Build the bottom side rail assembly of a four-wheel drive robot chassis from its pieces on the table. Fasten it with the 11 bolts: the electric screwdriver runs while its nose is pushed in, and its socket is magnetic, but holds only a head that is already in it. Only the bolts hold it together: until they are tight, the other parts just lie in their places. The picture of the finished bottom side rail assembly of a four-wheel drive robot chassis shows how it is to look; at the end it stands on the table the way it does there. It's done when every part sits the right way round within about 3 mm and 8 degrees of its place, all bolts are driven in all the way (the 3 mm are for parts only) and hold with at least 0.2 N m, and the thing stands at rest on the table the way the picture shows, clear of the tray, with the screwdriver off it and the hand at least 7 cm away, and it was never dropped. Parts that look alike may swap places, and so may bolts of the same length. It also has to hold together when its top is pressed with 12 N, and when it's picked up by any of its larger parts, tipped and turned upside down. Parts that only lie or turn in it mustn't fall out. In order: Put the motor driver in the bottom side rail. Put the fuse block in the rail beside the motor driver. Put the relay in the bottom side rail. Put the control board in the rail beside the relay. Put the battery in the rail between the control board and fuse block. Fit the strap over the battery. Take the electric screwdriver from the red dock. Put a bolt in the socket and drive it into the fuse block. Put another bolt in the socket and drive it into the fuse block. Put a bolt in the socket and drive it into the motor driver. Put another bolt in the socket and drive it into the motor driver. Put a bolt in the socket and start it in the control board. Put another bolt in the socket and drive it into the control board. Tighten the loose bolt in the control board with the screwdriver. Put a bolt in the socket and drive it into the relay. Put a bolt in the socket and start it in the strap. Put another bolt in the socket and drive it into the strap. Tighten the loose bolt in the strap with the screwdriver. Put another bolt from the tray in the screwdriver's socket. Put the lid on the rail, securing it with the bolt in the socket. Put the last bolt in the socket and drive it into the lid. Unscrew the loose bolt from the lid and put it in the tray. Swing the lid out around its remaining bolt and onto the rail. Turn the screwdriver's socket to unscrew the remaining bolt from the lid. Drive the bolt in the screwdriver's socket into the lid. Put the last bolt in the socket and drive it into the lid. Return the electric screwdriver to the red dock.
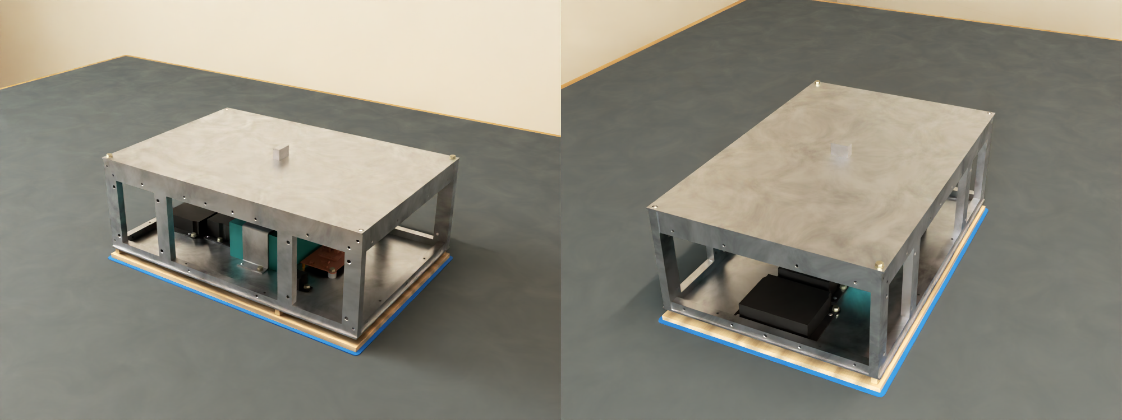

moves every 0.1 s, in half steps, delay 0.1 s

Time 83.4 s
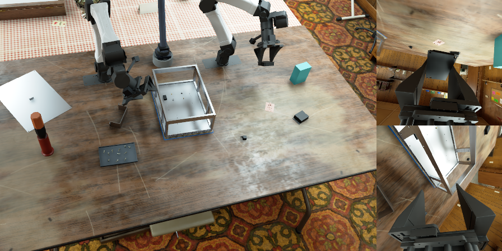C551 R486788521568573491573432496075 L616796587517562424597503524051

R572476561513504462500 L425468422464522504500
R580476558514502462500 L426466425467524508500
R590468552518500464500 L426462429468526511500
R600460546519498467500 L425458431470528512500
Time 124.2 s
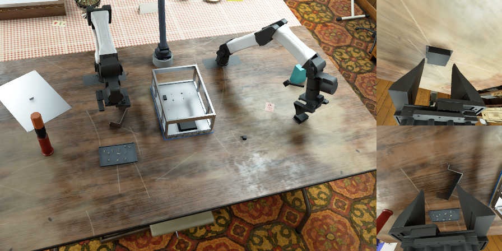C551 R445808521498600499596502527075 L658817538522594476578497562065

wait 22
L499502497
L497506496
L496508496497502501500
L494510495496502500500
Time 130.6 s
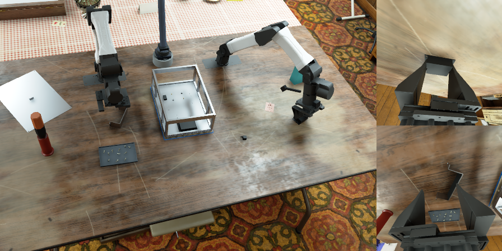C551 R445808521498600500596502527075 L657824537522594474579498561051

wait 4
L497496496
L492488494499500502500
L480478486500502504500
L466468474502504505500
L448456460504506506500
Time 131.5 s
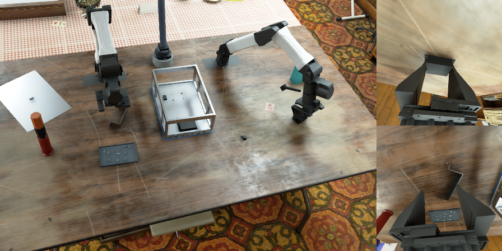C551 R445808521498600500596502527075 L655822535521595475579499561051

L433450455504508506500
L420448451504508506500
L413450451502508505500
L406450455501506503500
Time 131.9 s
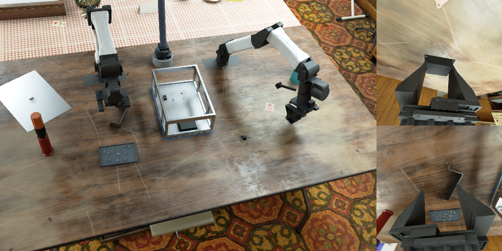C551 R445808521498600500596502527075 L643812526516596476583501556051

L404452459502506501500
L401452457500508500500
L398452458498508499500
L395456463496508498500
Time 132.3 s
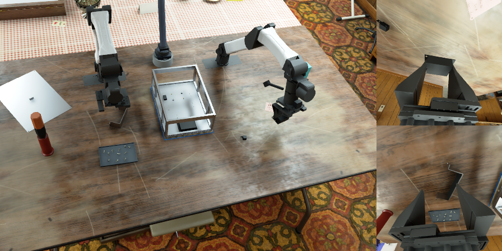C551 R445808521498600500596502527075 L624803518514596476586501552051

L394458467496508498500
L395460472496508498500
L395462476496508500500
L393468482494508499500
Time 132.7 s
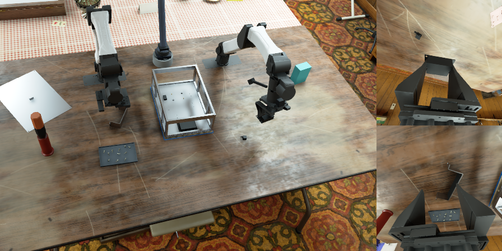C551 R445808521498600500596502527075 L607797512513596474588501548051

L392472484494508499500
L391474490494510499500
L388476495494510499500
L385476502493510501500
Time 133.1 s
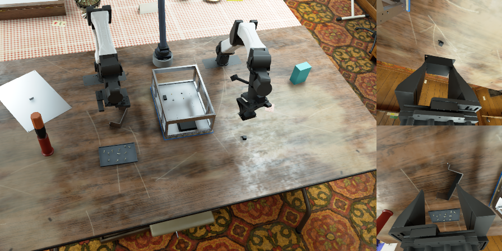C551 R445808521498600500596502527075 L584791509512594469591502541051

L381480505493510501500
L378484510492510503500
L379490513492510503500
L379498517492510503500
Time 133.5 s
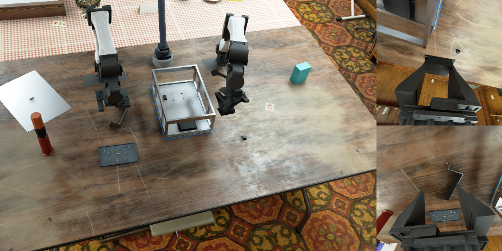C551 R445808521498600500596502527075 L562788511509593465594504535051

L383508519495512502500
L391518521496512503500
L400530521496510503500
L404544526497508501500
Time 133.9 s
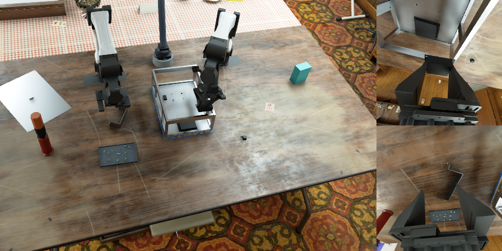C551 R445808521498600500596502527075 L541791515506593463596505528051

L414556528500506500500
L429572529504504497500
L448580528504502496500
L468582524505500494500
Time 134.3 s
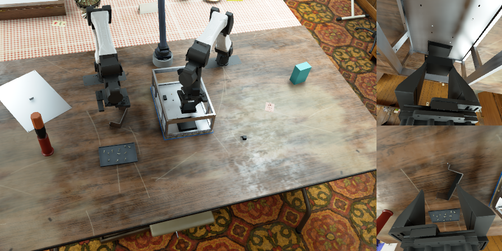C551 R445808521498600500596502527075 L526803521505593464597504524051

L487576521506498492500
L499560515
L504542511503498495500
hold
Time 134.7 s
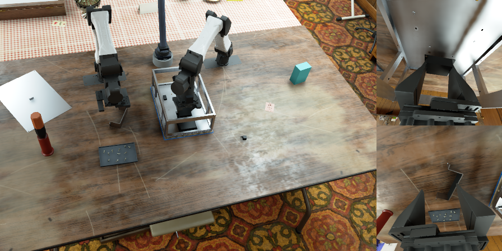C551 R445808521498600500596502527075 L524816524510594467597499525051

L503508499
hold
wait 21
L496504503499500502500
L495510506
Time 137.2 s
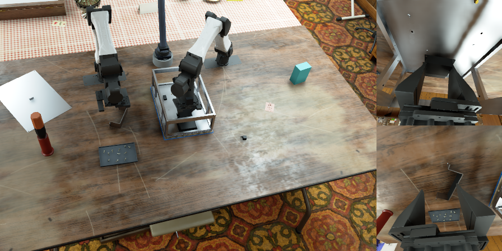C551 R445808521498600500596502527075 L524817525511594468597498525051

L495508506499500502500
hold
L498500499499500502500
hold
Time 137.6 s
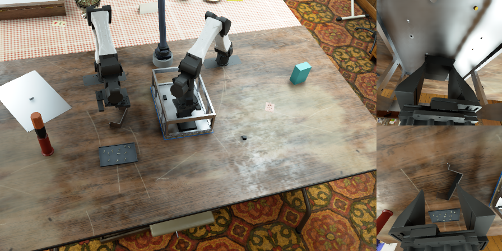C551 R445808521498600500596502527075 L524819526510594468597498525051

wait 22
L498498499
L498500499
L497502501
L497504501
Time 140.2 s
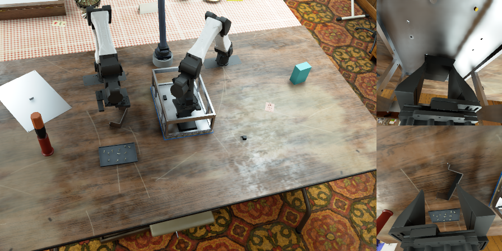C551 R445808521498600500596502527075 L524819526510594468597498525051

L500504500500500500500
L500502500
L497504501
hold
L499504502
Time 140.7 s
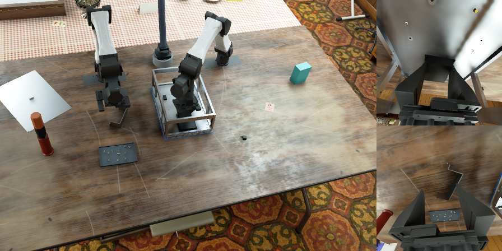C551 R445808521498600500596502527075 L524820526510594468597498525051

hold
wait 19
L500500500
L500496500
L497492501
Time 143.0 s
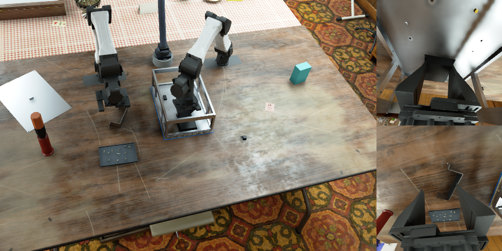C551 R445808521498600500596502527075 L524820526510594467597498525051

L496492498
L498494499500500500500
hold
L500502500
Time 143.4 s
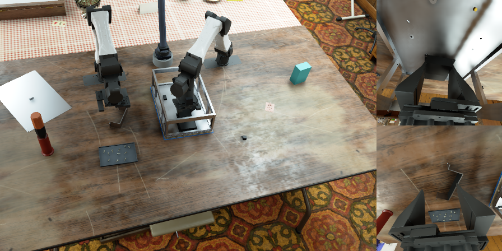C551 R445808521498600500596502527075 L524819526510594468597498525051

L500504500
L497504501
L498504499
hold
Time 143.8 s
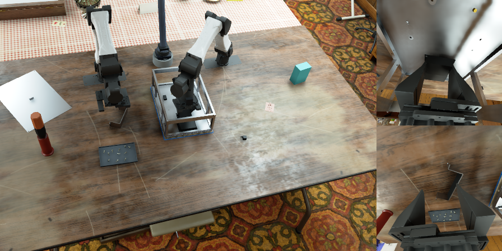C551 R445808521498600500596502527075 L524819526510594468597498525051

hold
hold
L498502499
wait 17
L499498497
L498496495498502499500
L497498496
L498502499
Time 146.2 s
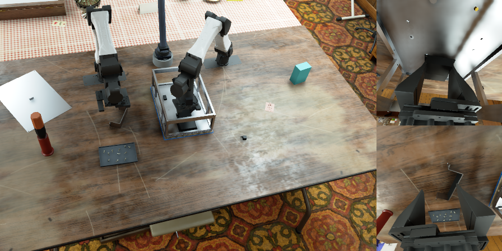C551 R445808521498600500596502527075 L524819526510594467597498525051

L497504501
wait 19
L499500497
L502496496498498499500
L502496496
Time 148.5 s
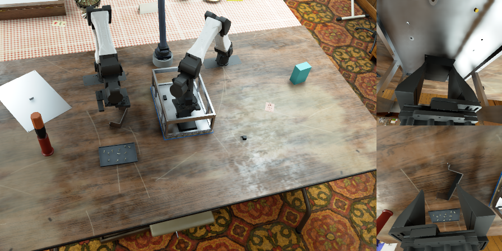C551 R445808521498600500596502527075 L524820526510594467597498524051

L501502498
hold
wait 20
L499502497
L501504498501498498500
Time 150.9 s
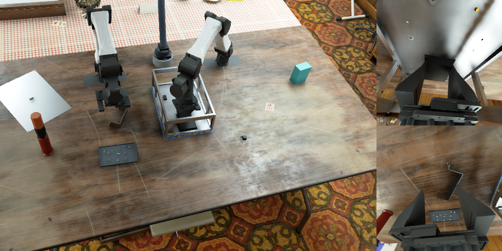C551 R445808521498600500596502527075 L524820526511594467597498525051

L501506498
L498506499
L500504500
hold
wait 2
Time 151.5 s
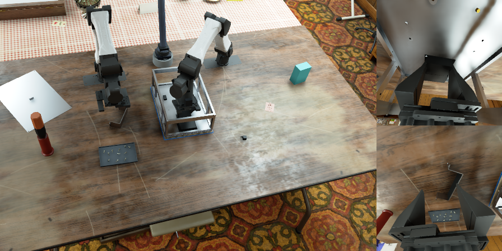C551 R445808521498600500596502527075 L524821526512594468597497526051

hold
hold
hold
hold
hold
hold
hold
hold
hold
hold
hold
hold
hold
hold
hold
hold
hold
hold
L501506503503500499500
L503506508504502500500
L502506510
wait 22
L503504508
L502502505
L500498504
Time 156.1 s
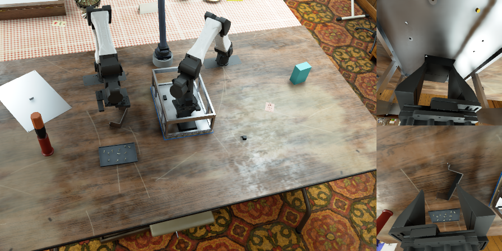C551 R445808521498600500596502527075 L524821526511594467597497525051

L498496504503502499500
L497494501
L498494499500500500500
L498494499
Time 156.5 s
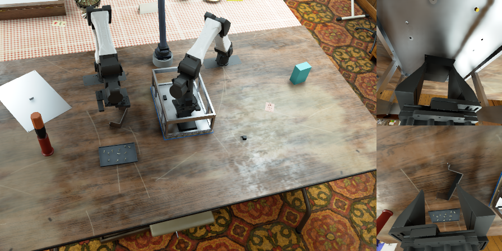C551 R445808521498600500596502527075 L524820526512594468597497525051

L500496500
hold
L497502501
L498504499
L498504499
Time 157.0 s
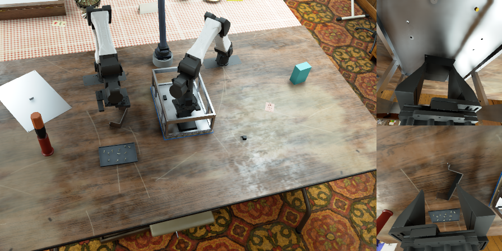C551 R445808521498600500596502527075 L524820526512594469597496525051

L498504499
hold
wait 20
L499498497
L500496496
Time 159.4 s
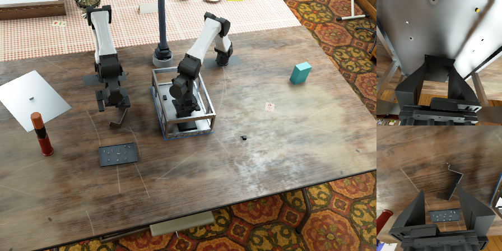C551 R445808521498600500596502527075 L524820526512594468597497525051

L500492496497500501500
L502492496
hold
L499496497498500499500
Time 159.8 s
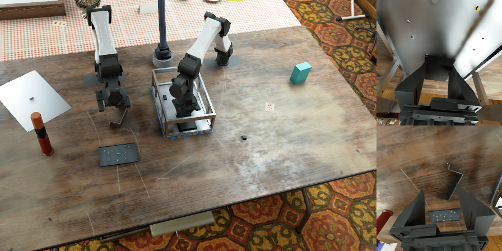C551 R445808521498600500596502527075 L524819525511594468597497525051

L499498497
L501502498
L500504500
L501504498
L501502498
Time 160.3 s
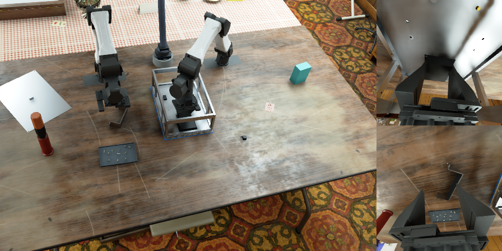C551 R445808521498600500596502527075 L524820525512594468597497525051

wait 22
L500502500500502500500
L499504502
hold
L501504503
hold
L503504504502500501500
hold
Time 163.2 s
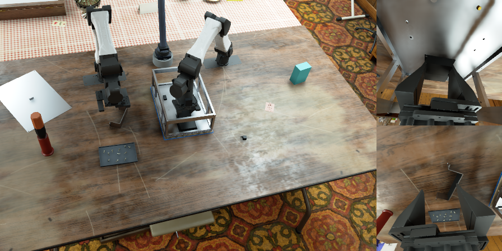C551 R445808521498600500596502527075 L524820525511594467597497525051

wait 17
L501502503
L501498503
L498494504
L499490502
L500492500499500502500
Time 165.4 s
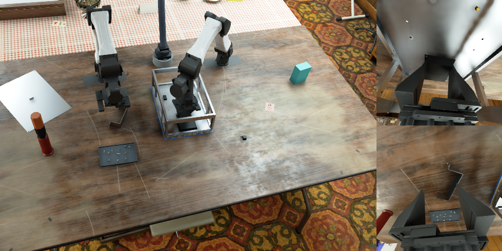C551 R445808521498600500596502527075 L524820526511594467597497525051

hold
hold
L498500499
L498502499
L498504499
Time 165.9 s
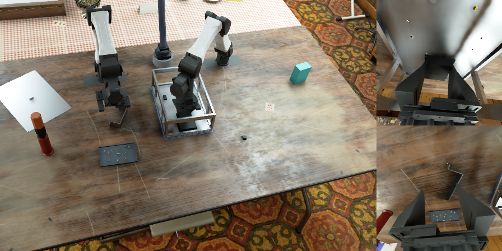C551 R445808521498600500596502527075 L524819526511594467597498525051

L498504499
hold
hold
hold
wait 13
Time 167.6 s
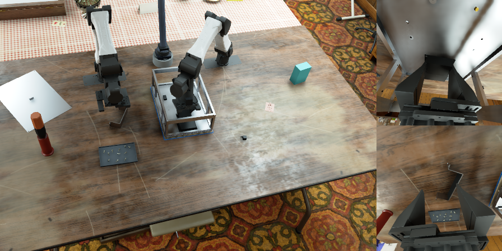C551 R445808521498600500596502527075 L524820526511594467597498525051

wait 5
L498502499500500500500
L498504499
L501504498
L501504498500500500500
L500506500
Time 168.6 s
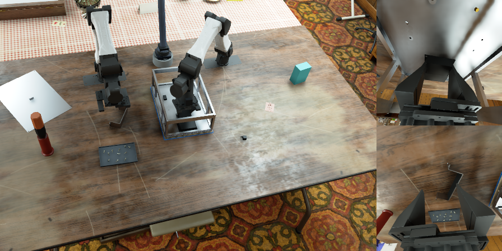C551 R445808521498600500596502527075 L524820526511594467597497525051

hold
L501504498
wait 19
L501504503503500499500
L504506506505500498500
L504506509505500498500
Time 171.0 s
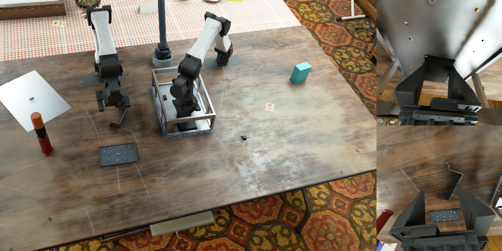C551 R445808521498600500596502527075 L524821526511594468597497525051

L504506509505500498500
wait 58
L505504507505500498508
L503502504503500499500
L501500503500500500515
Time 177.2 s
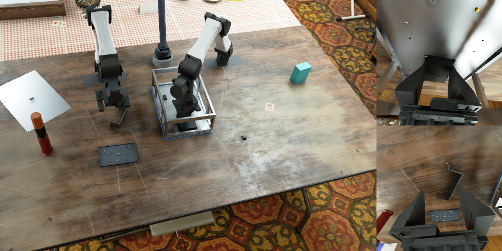C551 R445808521498600500596502527075 L524821526511594468597498525052

L501500503500500500508
L502500501500500500497
hold
L500498500500500500497
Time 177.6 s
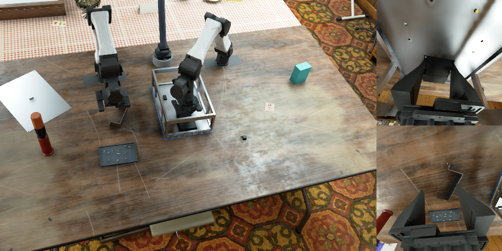C551 R445808521498600500596502527075 L524821526511594469597497525060

hold
hold
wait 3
L500498500500500500503
hold
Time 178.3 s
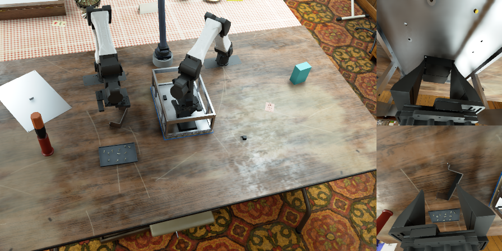C551 R445808521498600500596502527075 L524821526511594469597497525061

L500498500500500500497
hold
hold
hold
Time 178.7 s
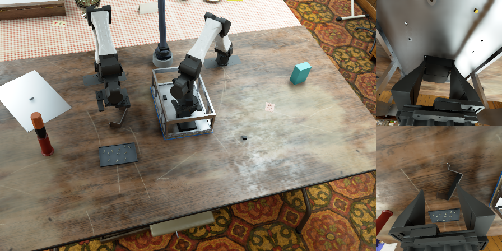C551 R445808521498600500596502527075 L524821526511594469597497525059

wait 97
L500498500
L500494500
L499486502
L499480502
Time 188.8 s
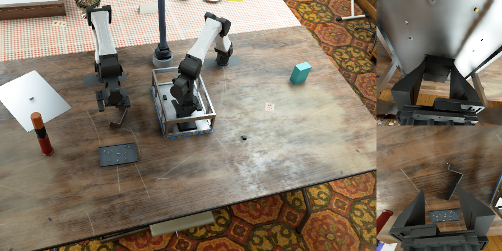C551 R445808521498600500596502527075 L524820526511594469597497525059

L501474503
L504468502
L510462498
L519456489497498501500
